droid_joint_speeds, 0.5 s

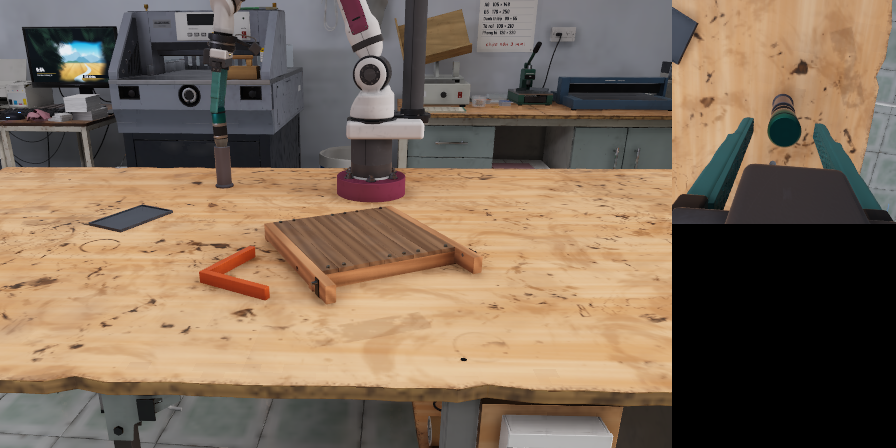R joints 100 14 109 -13 57 -26, -58 -386 208, 0 -15 -99, -100 0 0, 62. Camera 1349 -32 384, -94 -4 -33, -4 100 -1

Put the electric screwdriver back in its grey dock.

[0.00, -0.09, -0.14, -0.09, 0.27, -0.07, 0.23]
